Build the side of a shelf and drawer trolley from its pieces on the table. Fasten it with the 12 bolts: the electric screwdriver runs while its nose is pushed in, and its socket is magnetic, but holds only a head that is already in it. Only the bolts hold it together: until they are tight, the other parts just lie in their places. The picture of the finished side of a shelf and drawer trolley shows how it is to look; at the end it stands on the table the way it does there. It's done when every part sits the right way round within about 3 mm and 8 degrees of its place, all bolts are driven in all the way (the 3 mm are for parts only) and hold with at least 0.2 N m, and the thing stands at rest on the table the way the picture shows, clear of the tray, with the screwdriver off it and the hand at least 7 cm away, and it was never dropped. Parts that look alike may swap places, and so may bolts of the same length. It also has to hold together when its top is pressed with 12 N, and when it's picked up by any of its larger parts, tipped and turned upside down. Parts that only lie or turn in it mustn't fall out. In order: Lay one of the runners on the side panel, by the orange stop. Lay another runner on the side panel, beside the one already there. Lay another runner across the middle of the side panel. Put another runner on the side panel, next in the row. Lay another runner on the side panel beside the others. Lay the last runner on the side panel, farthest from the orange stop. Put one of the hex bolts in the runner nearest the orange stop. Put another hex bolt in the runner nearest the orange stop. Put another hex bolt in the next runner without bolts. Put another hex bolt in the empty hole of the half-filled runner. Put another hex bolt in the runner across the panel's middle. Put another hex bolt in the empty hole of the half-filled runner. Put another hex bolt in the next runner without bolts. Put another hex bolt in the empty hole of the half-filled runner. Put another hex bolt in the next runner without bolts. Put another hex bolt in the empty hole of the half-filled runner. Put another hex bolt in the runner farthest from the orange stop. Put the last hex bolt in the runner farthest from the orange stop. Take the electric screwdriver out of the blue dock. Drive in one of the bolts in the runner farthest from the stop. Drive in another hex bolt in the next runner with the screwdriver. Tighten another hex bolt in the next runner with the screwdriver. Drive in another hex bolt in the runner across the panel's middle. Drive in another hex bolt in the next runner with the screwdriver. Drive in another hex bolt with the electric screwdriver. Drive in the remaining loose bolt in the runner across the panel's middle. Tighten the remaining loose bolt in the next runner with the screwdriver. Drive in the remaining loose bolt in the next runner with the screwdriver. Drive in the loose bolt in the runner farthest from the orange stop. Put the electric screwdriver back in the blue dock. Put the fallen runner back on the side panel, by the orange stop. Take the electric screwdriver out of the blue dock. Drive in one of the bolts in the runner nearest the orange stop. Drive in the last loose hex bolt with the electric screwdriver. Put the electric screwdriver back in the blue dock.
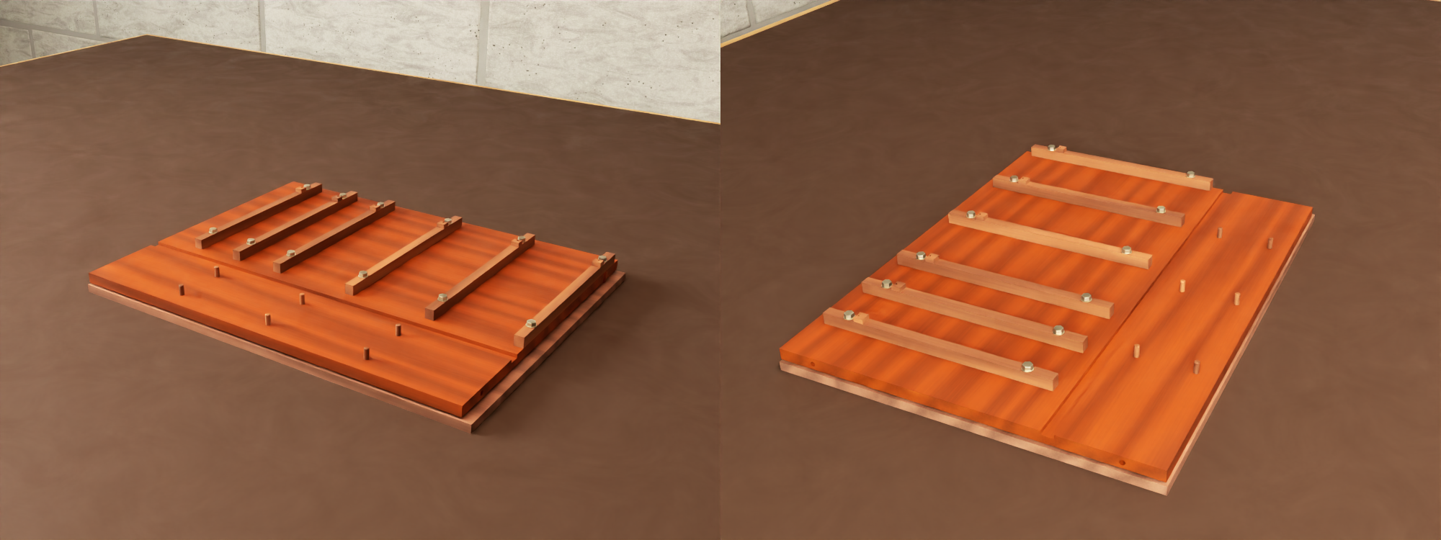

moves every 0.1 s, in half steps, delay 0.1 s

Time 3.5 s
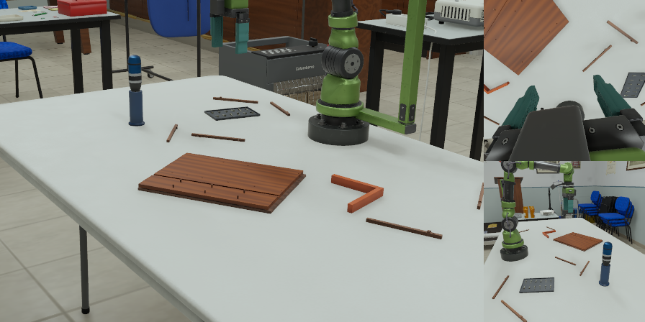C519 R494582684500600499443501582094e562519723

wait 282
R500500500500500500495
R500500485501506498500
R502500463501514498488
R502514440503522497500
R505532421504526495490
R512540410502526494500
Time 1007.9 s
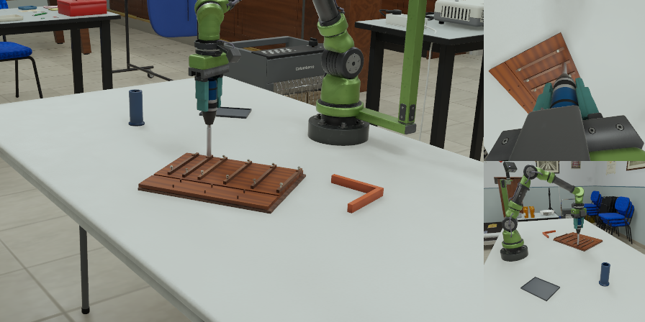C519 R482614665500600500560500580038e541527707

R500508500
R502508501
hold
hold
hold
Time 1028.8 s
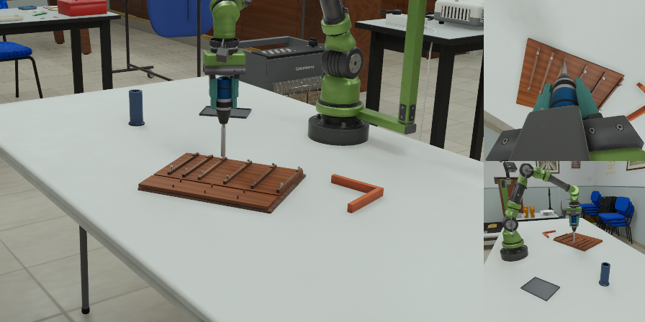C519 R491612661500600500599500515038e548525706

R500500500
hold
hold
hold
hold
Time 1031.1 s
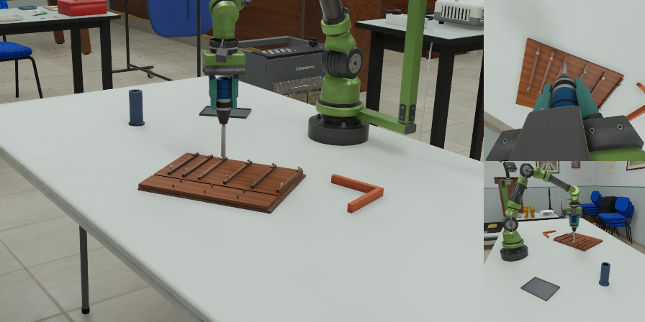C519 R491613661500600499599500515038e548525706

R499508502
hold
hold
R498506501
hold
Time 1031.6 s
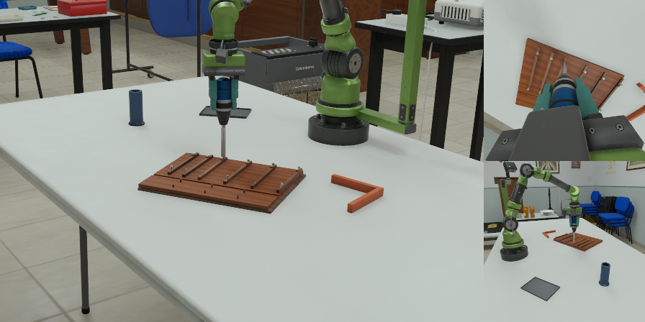C519 R491613662500600499599500515038e548525706

hold
hold
hold
R499506502
hold
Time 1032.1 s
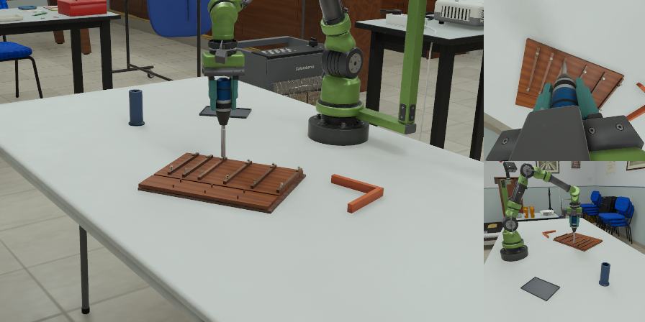C519 R491613662501600499599499515038e547525706

R498506501
hold
hold
hold
R499502502
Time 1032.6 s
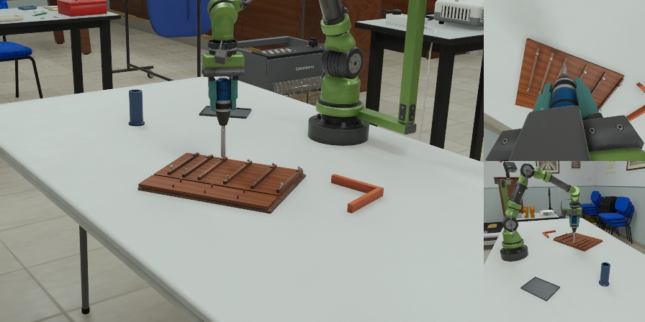C519 R491613662501600499599499515038e547525706

R499496502
hold
hold
hold
hold
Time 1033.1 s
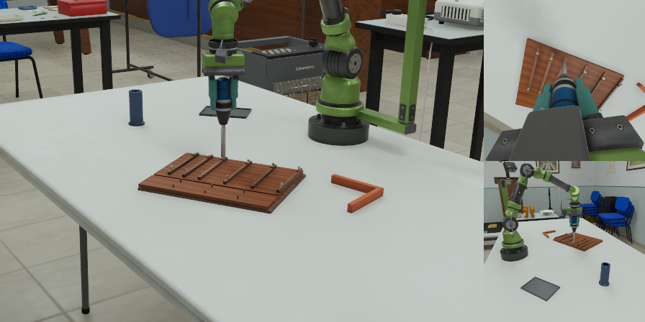C519 R491613662501600499599500515038e547525706

hold
hold
hold
hold
hold
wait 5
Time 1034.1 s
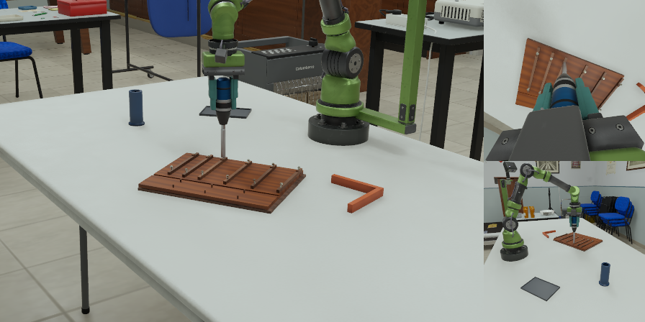C519 R491613662501600499599499515038e547525706

hold
hold
hold
hold
hold
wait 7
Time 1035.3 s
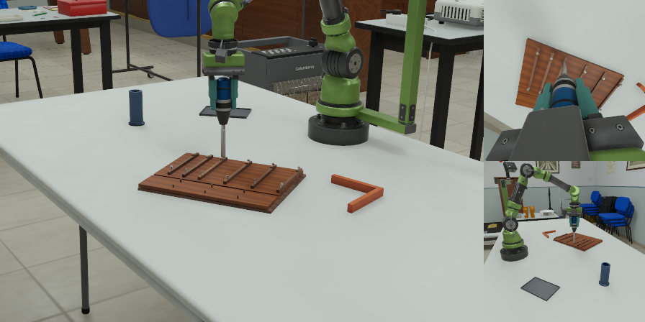C519 R491613662501600499599499515038e547525706

hold
hold
hold
hold
hold
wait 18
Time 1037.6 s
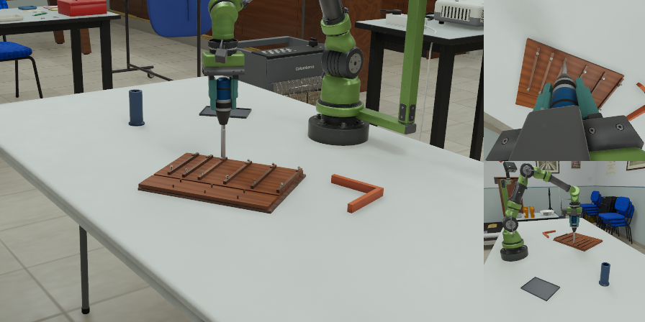C519 R491613662501600499599499515038e547525706

hold
hold
hold
hold
R500500500
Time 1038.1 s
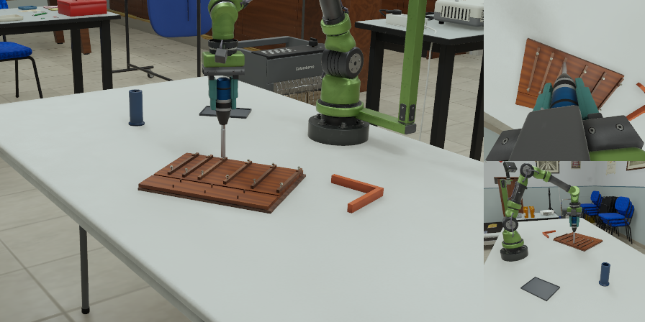C519 R491613662501600499599499515038e547525706

R500506500
R499510502
R499512502
hold
hold
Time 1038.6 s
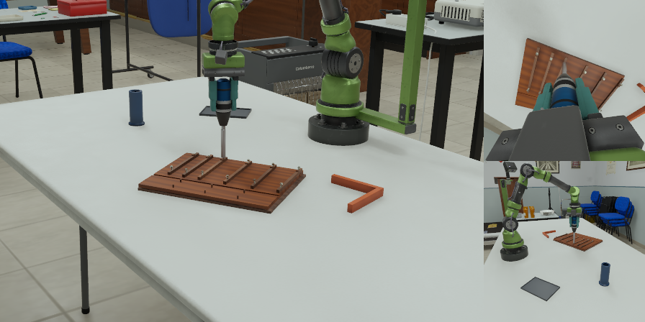C519 R491614662501600499599499515038e547525706

R501508502
hold
R502506501
hold
R502508501
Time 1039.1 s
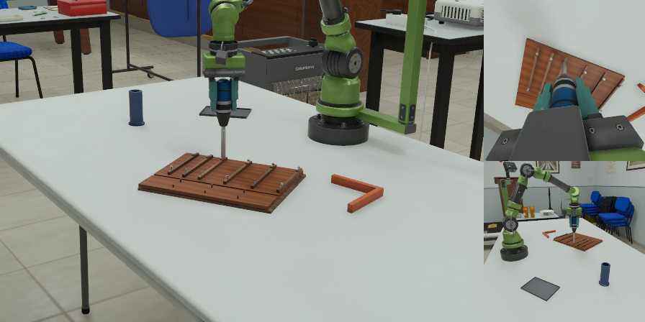C519 R491614662500600499599500515038e547525706

hold
R499508502
hold
R500506500
hold
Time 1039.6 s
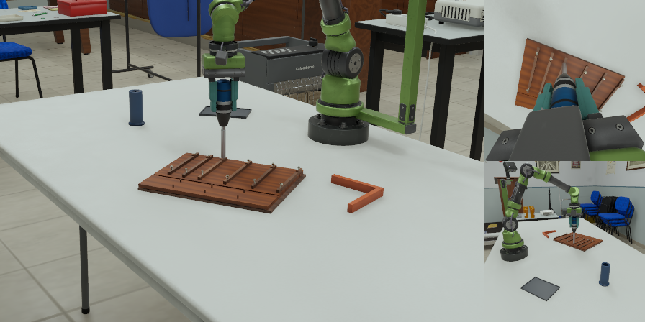C519 R491614662500600499599500515038e547525706

hold
R499508502
hold
hold
hold
